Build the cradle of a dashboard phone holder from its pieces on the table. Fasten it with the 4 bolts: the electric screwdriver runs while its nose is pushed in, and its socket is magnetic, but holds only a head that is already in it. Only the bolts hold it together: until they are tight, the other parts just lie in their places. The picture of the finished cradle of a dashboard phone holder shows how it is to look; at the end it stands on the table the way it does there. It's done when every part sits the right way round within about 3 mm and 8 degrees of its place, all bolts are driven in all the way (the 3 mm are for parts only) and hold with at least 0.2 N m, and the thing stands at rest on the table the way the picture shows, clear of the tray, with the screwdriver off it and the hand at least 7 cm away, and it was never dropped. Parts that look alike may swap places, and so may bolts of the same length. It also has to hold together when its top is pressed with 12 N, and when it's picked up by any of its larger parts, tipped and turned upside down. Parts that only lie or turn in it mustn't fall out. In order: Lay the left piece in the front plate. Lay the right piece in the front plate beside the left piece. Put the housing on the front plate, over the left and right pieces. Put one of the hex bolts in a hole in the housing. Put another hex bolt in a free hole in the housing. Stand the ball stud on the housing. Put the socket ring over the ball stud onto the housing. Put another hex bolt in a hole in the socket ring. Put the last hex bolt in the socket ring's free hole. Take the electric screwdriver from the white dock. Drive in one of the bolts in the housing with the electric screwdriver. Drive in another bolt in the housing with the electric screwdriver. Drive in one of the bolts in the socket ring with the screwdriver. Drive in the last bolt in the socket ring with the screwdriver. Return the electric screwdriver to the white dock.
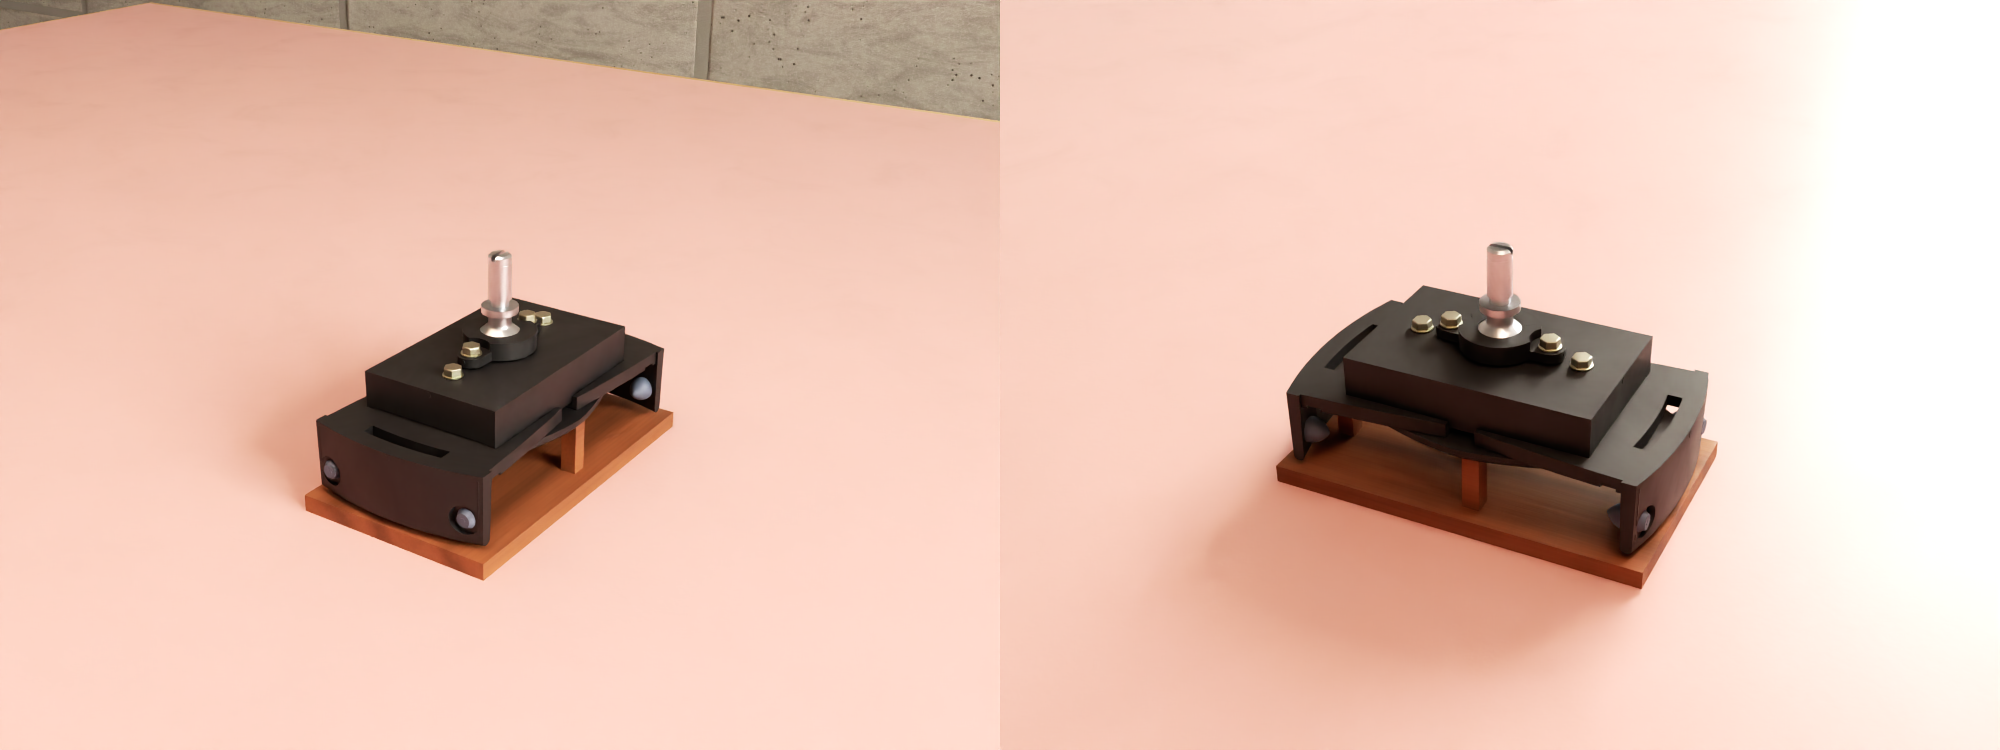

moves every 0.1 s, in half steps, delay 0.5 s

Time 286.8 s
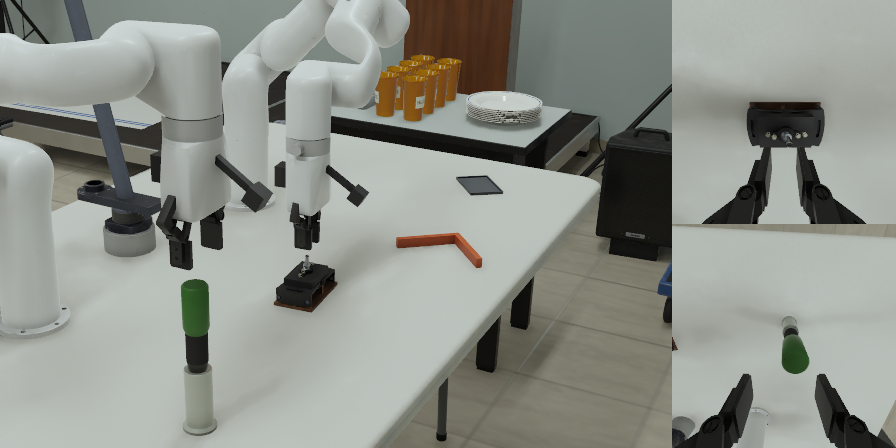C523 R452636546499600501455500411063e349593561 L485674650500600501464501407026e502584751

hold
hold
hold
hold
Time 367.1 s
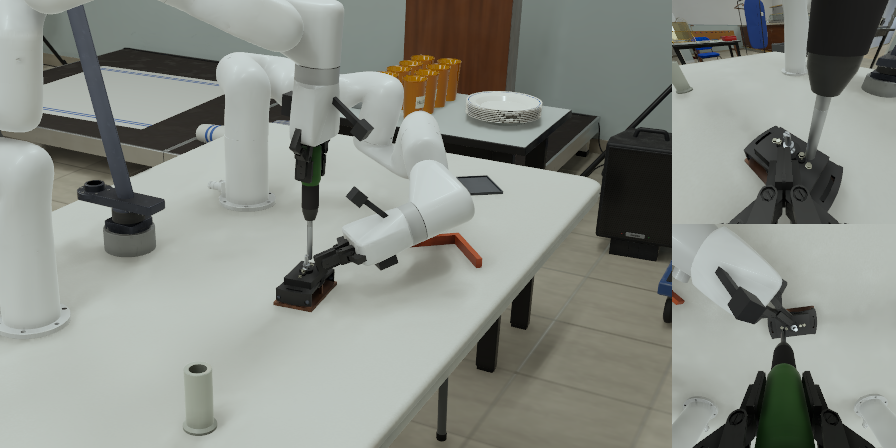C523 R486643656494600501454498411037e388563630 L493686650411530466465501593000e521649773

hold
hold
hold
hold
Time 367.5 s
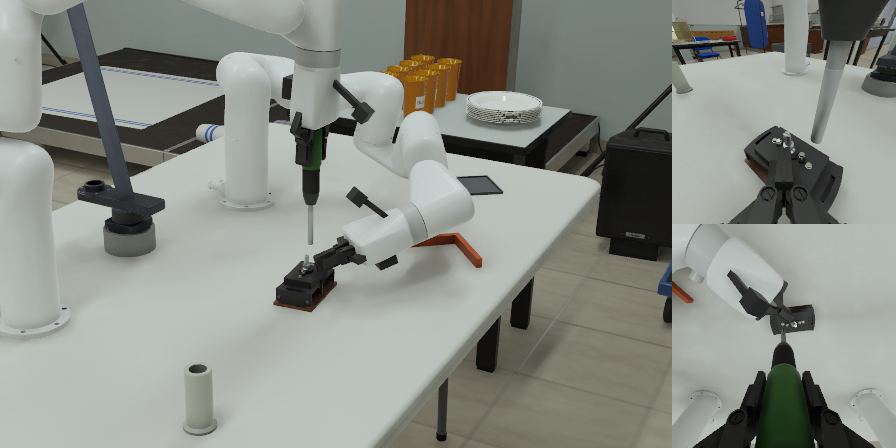C523 R486637657494600501454498411037e388562629 L493686650411530466465501593000e521649773

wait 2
R496494489
R491490474
R483482449501502498500
R474476428
R464472409500500497500 L497508503
R456472403e450502395 L499492504504500498520
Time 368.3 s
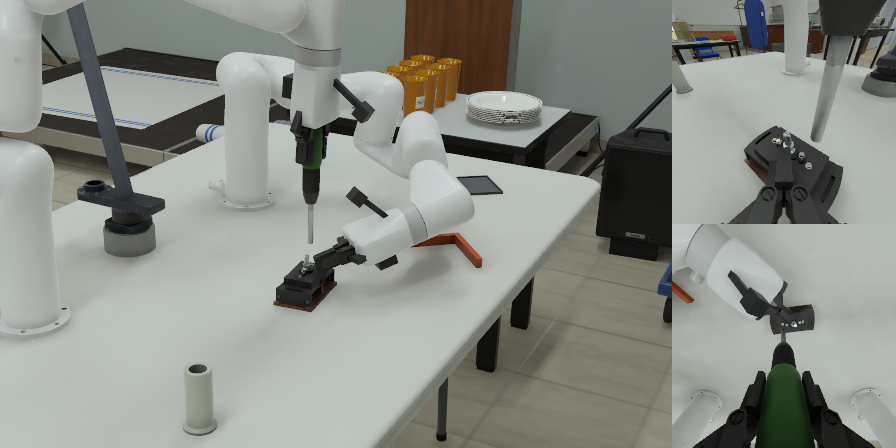C523 R486637656494600501454498411037e388562629 L493686650411530466465501593000e521649773

R454474396500500497500 L514470509504500498500
R455474392 L531448513507500498500
R454478393500500497500 L533442510522492495500
R455484395e442524435 L513450506546484492500
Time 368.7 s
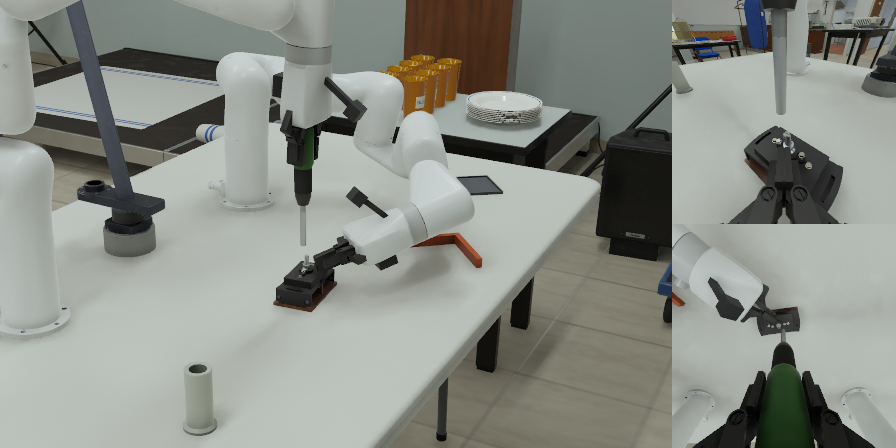C523 R481633643495600501453499412037e381561615 L493686650411530466464501593000e521649773

R457492399498500499500 L494458500563476490500
R461498410498500499500 L493466496567470489500
R471502431e462520471 L487478497567466486500
R482504453 L484484497564464486500
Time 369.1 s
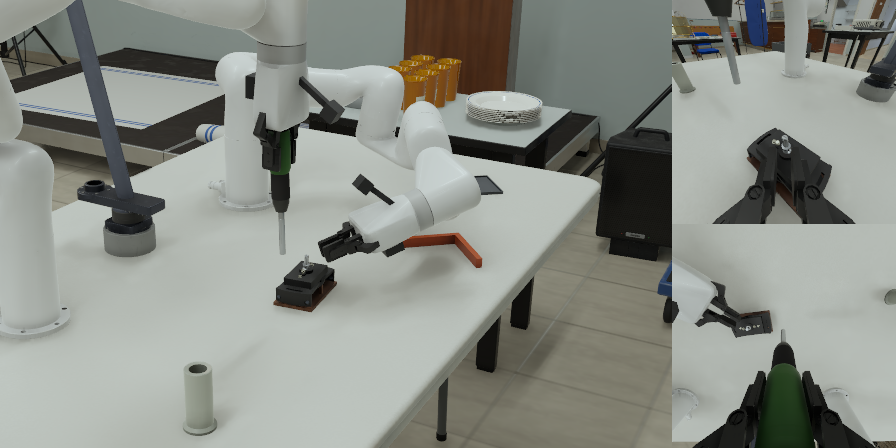C523 R474629623497600502453500412037e373563599 L497679652412532466463497593019e522645774

R489502475 L487488497561458486500
L487494497560454485500
L488496495557452482500
L487498497554450483500
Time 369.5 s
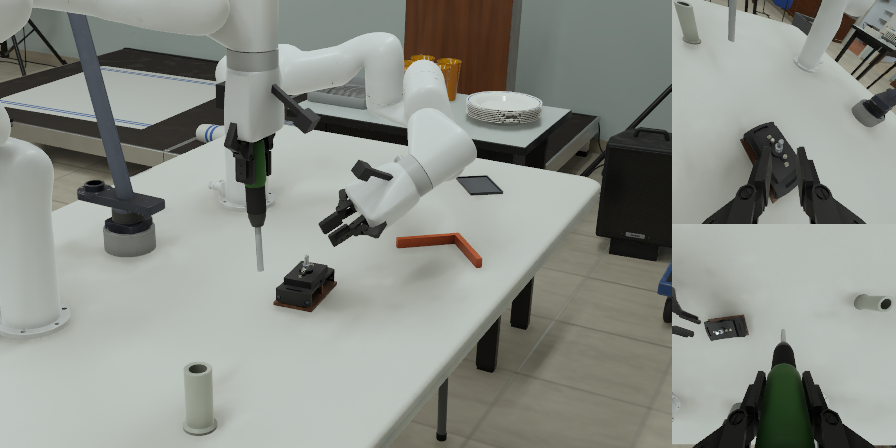C523 R465628602500600501453501412037e360568587 L495671652422555471444459572026e521621774

L487500500552446481500
L488500498548442480500
L487502497544442479500
L488504498541440477500
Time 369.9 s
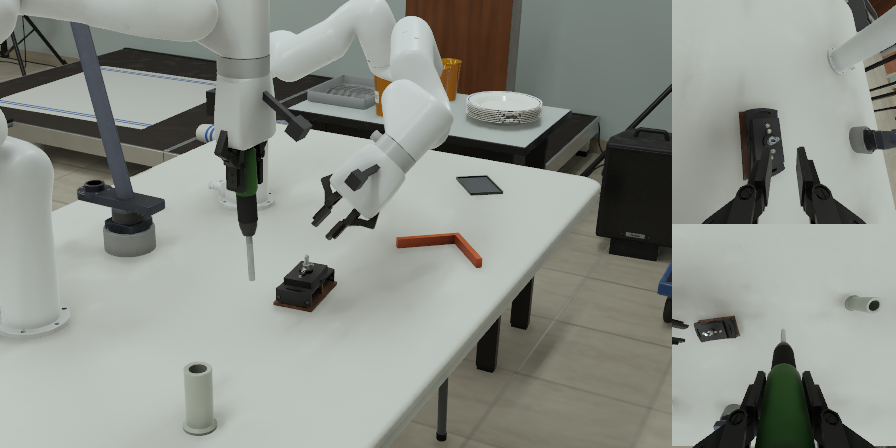C523 R463629599499600501453500412037e358569586 L493669652435572475425444536026e517606771

L487500497536440476500
L484500497533438473500
L490500497530434473500
L485500496526434472500
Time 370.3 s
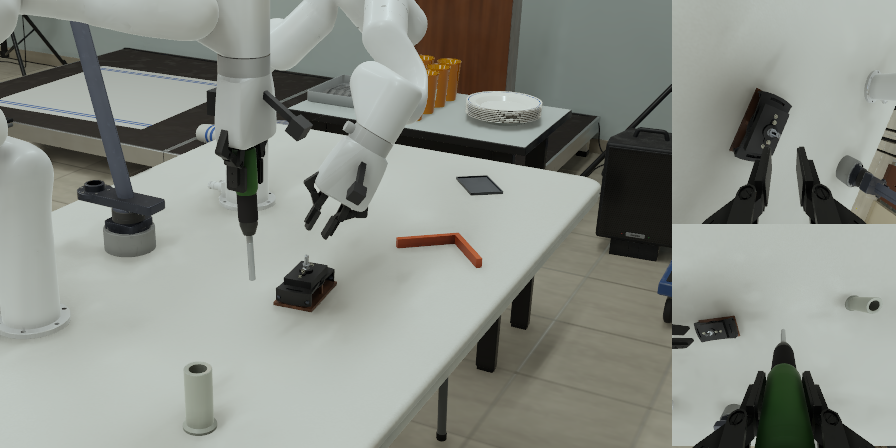C523 R464629599499600501453500412037e359569586 L490670651456588484415453477026e503583761

L490504497522436471500
L488508495516442472500e455486473
L494514498510456479500e487498481
L496520499506474487500
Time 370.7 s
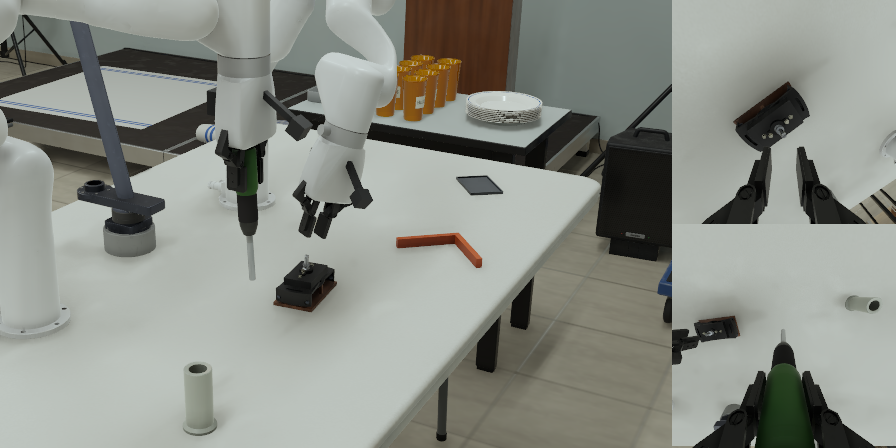C523 R464629599499600501453500412037e359569586 L487670650477597492429478433026e486571753

L497518500504488493500
hold
L500502500
hold
